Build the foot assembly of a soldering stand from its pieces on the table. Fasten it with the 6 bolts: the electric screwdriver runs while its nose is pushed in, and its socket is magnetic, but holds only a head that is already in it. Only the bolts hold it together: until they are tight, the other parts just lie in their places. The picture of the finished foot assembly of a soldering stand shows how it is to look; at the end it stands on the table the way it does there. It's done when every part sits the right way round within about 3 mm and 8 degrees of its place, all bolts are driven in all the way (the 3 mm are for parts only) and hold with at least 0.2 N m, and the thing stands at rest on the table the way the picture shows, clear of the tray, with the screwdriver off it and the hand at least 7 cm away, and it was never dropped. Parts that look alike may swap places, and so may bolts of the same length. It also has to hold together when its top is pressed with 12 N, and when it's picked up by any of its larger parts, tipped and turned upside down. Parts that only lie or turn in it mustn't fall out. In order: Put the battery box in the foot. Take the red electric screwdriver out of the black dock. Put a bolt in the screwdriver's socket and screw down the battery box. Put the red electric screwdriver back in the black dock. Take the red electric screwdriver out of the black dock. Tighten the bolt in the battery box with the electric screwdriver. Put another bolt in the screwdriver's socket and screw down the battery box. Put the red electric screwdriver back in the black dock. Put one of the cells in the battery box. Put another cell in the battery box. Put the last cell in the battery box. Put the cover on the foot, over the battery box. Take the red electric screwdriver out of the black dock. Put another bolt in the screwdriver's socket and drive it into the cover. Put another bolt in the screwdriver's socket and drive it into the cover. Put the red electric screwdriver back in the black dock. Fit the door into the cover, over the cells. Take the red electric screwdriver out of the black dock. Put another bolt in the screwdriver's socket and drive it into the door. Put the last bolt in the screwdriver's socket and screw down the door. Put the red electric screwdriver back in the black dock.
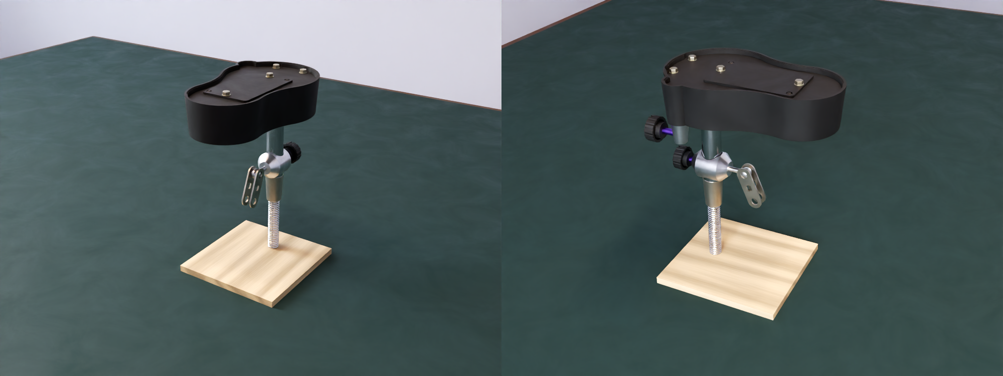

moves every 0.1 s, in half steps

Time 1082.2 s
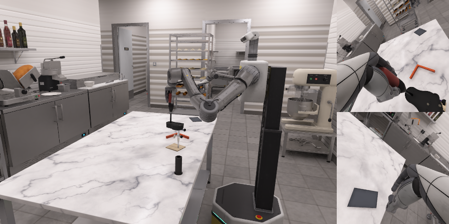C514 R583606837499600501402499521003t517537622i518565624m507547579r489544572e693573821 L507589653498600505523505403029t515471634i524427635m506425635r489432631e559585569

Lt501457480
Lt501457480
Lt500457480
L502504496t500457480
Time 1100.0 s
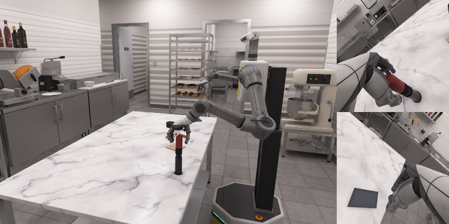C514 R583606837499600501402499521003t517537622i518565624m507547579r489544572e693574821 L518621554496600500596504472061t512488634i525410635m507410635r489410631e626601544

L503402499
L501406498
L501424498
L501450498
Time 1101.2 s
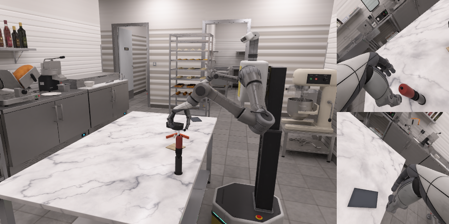C514 R583606837499600501402499521003t517537622i518565624m507547579r489544572e693574821 L518602553496600501596504472061t512488634i525410635m507410635r489410631e621592538

done
